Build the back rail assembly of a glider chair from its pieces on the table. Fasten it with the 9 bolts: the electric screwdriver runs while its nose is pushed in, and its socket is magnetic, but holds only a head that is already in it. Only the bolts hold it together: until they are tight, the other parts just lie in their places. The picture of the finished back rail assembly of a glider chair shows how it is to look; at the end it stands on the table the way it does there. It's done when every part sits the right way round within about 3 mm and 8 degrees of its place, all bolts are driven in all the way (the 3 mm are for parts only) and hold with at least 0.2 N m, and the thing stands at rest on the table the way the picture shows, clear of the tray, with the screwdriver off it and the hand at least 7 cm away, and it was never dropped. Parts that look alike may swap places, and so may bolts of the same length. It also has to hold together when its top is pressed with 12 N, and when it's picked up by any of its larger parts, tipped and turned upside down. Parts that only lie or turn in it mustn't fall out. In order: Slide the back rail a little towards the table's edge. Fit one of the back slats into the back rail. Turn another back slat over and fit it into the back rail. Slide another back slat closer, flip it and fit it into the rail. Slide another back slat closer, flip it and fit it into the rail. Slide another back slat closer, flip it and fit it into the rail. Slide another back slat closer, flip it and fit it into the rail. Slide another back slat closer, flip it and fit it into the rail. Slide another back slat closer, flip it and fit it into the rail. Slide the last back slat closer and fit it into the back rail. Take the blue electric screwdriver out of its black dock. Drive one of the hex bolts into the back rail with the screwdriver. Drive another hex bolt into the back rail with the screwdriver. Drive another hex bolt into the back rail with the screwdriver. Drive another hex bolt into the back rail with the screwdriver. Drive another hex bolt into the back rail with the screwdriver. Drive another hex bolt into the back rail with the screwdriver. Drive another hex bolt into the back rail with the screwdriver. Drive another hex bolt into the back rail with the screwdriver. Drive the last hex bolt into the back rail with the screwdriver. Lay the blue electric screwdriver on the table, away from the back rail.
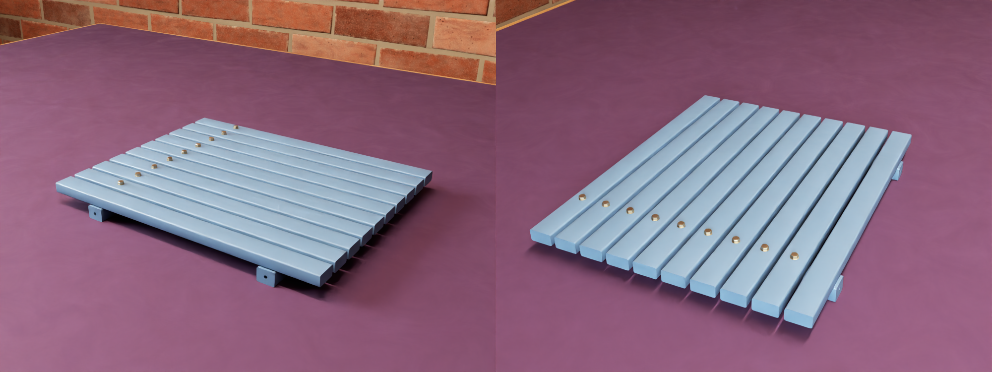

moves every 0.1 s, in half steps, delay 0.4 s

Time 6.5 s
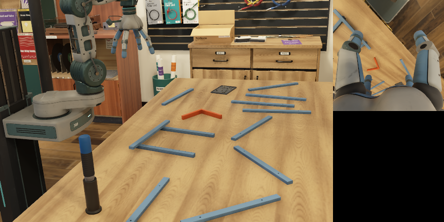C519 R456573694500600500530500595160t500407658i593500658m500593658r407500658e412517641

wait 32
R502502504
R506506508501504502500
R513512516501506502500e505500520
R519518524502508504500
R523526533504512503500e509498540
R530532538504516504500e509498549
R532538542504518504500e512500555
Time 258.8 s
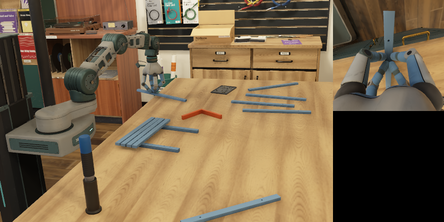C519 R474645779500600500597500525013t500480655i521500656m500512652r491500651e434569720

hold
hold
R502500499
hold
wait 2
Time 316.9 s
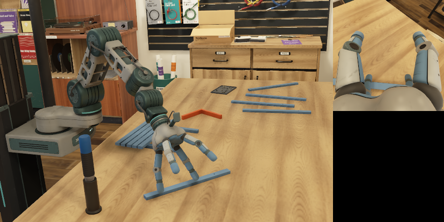C519 R505632513539567436413550499159t500410659i589500659m500588659r412500659e442547599

R500506523510456545500t500512498i482500496m500482496r518500496
R501506525512452544500t500498494i516500494m500516494r484500494
R502506524514448543500
R503508526514446540500t500502496i512500496m500512496r488500496
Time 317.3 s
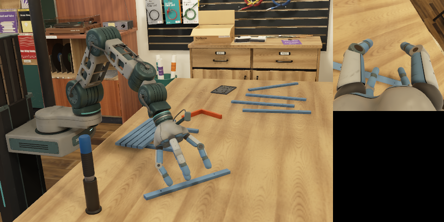C519 R505633517533577446406527481096t500436663i551500664m500551664r449500664e441547598

R503508526517444537500
R502508524517444534500t500509500i490500499m500489499r511500499
R501508522520444530500t500502500i496500500m500496500r504500500
R501508522521448527500t500509499i486500498m500486498r515500498
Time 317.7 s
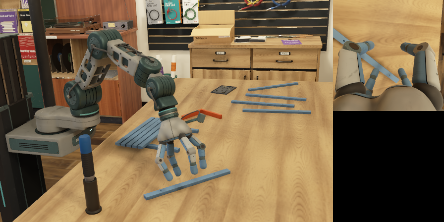C519 R505635522522590463414500448102t500437658i559500659m500559659r442500659e443549594

R500508521519454521500t500520496i472500493m500473493r528500493
R501506518516460516500t500521496i471500493m500472493r529500493
R501504513514468513500t500526492i464500486m500464486r535500486
R501506509512474509500t500517496i479500493m500478493r521500493
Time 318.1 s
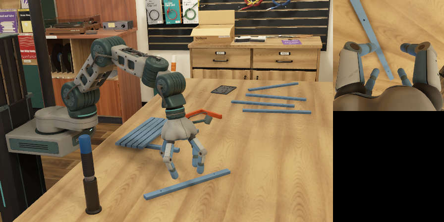C519 R505637528511598482443491418089t500445658i554500658m500553658r447500657e447554588

R500510507510482506500t500511498i489500497m500488497r511500497
R499512505506488503500t500487507i523500511m500523511r477500511
R500514504504494502500t500484507r474500511
R503512501
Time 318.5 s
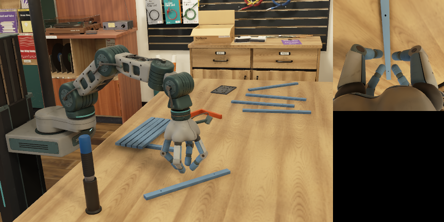C519 R505638532502600495469496405029t500471651i520500648m500520648r481500648e450561583

R500508500
R500504500
R500502500
hold
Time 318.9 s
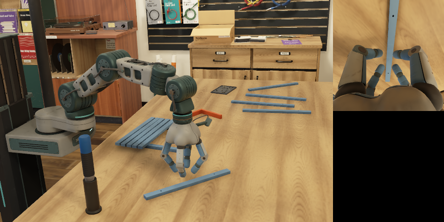C519 R505640533500600500477500403049t500464657i533500656m500532656r468500656e451565580

hold
hold
hold
hold
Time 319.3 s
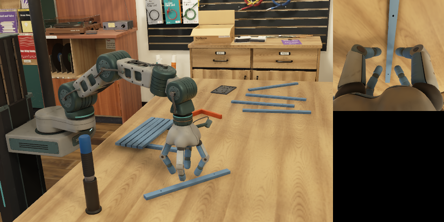C519 R505641533500600500477500403058t500461657i538500658m500538658r462500657e451565580

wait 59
R500500500500498500500
R500500500500492500500
R499498498500484500500
R497498499500474500500
R496498498500464500500
R496498498500454500500
R495498496500446500500
